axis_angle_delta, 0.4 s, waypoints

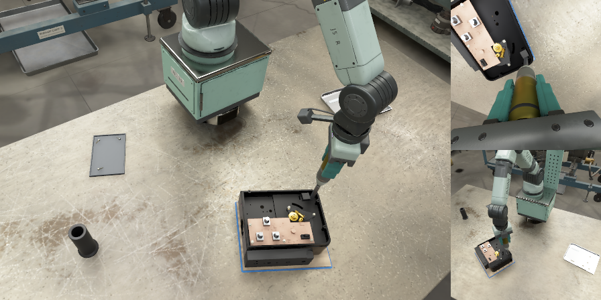R 472 -11 220, -1 5 -100, -70 71 4, 33. Camera 662 -489 829, -46 40 -80, 57 82 8

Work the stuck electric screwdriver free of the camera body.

position: -0.1 -0.1 0.1; rotation: -0.88 0.48 -0.07 0.9; gripper: 2.3
